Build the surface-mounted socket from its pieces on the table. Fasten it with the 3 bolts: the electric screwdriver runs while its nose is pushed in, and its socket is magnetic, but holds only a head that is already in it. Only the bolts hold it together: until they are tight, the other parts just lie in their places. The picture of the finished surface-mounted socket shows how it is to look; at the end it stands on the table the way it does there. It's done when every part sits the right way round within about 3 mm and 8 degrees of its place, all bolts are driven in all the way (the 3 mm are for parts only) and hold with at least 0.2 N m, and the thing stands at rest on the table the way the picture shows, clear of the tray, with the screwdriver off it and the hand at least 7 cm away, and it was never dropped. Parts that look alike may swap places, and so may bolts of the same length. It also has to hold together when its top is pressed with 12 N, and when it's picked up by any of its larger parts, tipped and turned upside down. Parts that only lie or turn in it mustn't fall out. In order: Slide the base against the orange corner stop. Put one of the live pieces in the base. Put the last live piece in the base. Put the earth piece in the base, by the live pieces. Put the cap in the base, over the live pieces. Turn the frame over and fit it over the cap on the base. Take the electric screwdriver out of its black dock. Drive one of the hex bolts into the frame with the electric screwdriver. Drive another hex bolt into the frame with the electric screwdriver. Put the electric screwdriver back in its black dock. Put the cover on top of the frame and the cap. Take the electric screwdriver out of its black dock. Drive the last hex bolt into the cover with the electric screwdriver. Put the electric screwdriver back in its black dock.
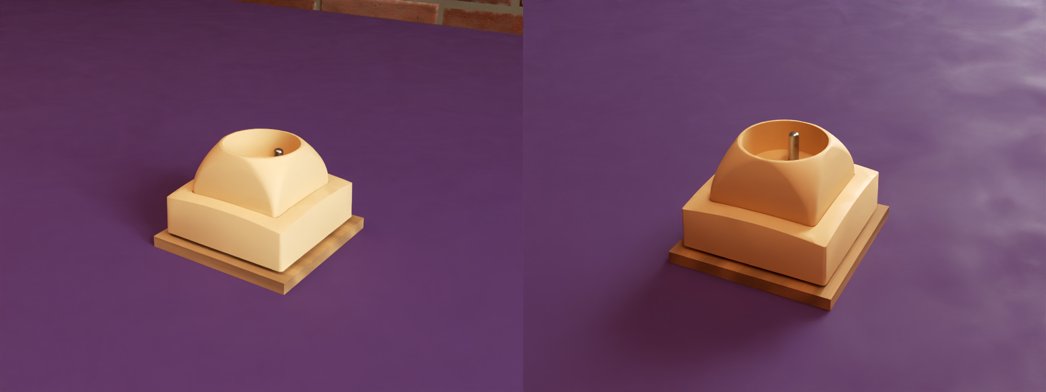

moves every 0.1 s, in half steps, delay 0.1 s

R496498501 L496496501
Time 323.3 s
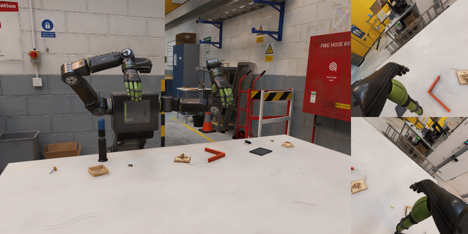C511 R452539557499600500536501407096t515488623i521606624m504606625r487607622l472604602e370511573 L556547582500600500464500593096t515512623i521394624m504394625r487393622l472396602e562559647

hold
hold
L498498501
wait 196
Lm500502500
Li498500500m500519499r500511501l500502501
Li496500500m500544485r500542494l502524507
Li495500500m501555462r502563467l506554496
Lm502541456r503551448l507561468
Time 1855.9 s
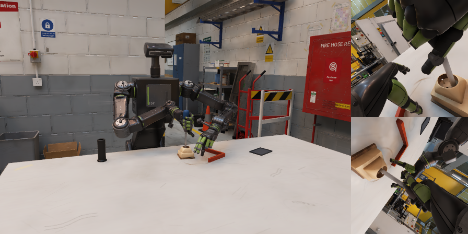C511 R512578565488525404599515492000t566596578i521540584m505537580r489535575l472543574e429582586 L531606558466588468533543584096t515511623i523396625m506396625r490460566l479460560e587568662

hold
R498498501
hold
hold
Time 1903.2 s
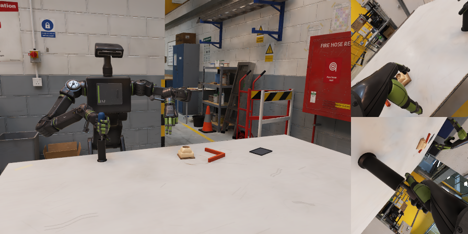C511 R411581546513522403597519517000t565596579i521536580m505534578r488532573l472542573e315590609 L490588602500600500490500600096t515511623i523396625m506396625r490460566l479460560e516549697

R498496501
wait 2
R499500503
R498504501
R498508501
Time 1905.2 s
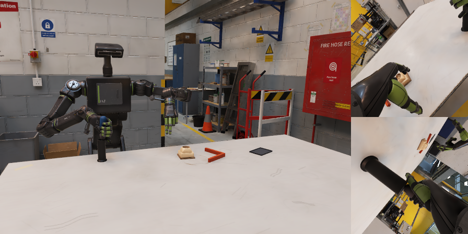C511 R411582546513522403597519517000t564597579i523565601m505568607r488564602l470559587e316590610 L490588602500600500490500600096t515511623i523396625m506396625r490460566l479460560e516549697

Rt500498502i500516504m500515504r499512504l498509504
Ri500505501m500506501r499506501
Rr500504501
R495500498t502498502i500499500l500501500
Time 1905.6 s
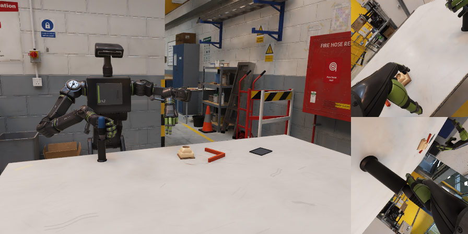C511 R411582546513522403597518517000t563596579i523581605m505583611r487578606l468568591e316590610 L490588602500600500490500600096t515511623i523396625m506396625r490460566l479460560e516550697

Rm500501500
Rt502498502
hold
Rt502498502
hold
Rt502498501
Rt502498501
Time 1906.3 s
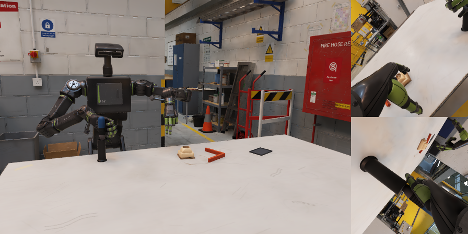C511 R411582546513522403597518517000t565596580i523581605m505584611r487578606l468569591e316590610 L490588602500600500491500600096t515511623i523396625m506396625r490460566l479460560e516550697

Rt502498501
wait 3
Rt502498501
hold
Rt502497500
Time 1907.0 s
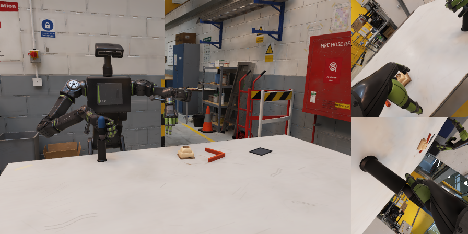C511 R411582546513522403597518517000t564596580i523581605m505584611r487578606l468569591e316590610 L490588602500600500491500600096t515511623i523396625m506396625r490460566l479460560e516550697

hold
hold
Rt504497501
Rt506496501
hold
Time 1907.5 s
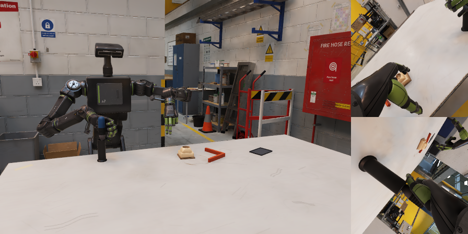C511 R411582546513523403597518517000t564595579i523581605m505584611r487578606l468569591e316590610 L490588602500600500490500600096t515511623i523396625m506396625r490460566l479460560e516550697

Rt507496502
hold
Rt507496502
Rt504498501
Rt504497501
hold
hold
hold
Rt504497502
hold
hold
hold
hold
Rt503497501
hold
Rt503497501
Rt503497501
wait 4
Rt504497502 L496494501
R498502501 L496478500
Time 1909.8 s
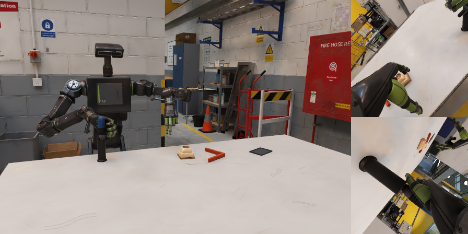C511 R411582546513523403597518517000t564596580i523581605m505584611r487578606l468569591e316590610 L490588602500600500491500600096t515511623i523396625m506396625r490460566l479460560e516549697

R502502506 L497458499
R511502513 L497450499
R518502519 L498452501
R524500523t499501499 L498468501
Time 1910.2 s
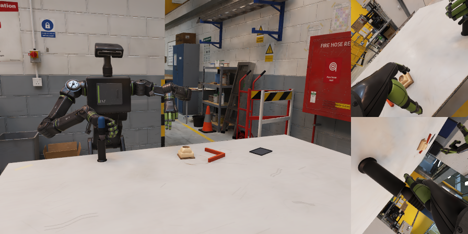C511 R414582548513522403597519517000t567593581i523580605m505584611r487578606l468569591e318591610 L489579602501600500490500600096t515511623i523396625m506396625r490460566l479460560e516547695

R525498527t497502499
R531498533
R537500537
R546502545t499501499
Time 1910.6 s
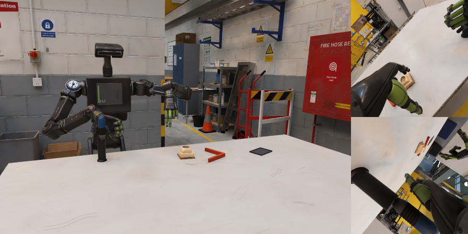C511 R421583555513522403597519517000t565595580i523580605m505584611r487578606l468569591e325594611 L489578602500600500490500600096t515511623i523396625m506396625r490460566l479460560e516547695

R550500548
R541500542
R526498531
R513498517
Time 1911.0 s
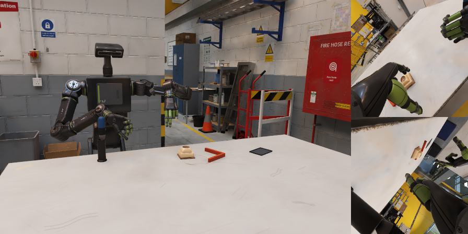C511 R430583563513522403597519517000t564596580i523580605m505584611r487578606l468569591e334598614 L490578602500600500490500600096t515511623i523396625m506396625r490460566l479460560e516547695

hold
hold
hold
hold
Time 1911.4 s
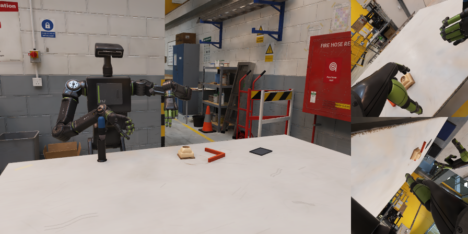C511 R431583564513522403597519517000t564596580i523580605m505584611r487578606l468569591e335598614 L489578602500600500490500600096t515511623i523396625m506396625r490460566l479460560e516547695

hold
hold
hold
hold
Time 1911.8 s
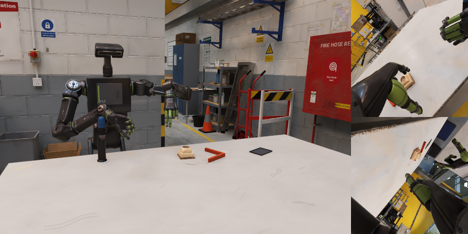C511 R431583564513522403597519517000t564596580i523580605m505584611r487578606l468569591e335598614 L489578602500600500490500600096t515511623i523396625m506396625r490460566l479460560e516547695

hold
hold
hold
hold
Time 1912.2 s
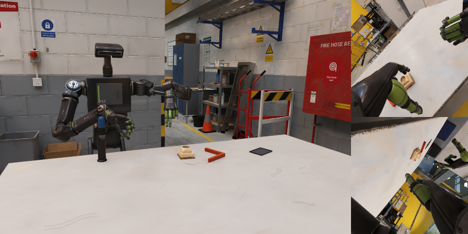C511 R431583564513522403597519517000t564596580i523580605m505584611r487578606l468569591e335598614 L489578602500600500490500600096t515511623i523396625m506396625r490460566l479460560e516547695

done
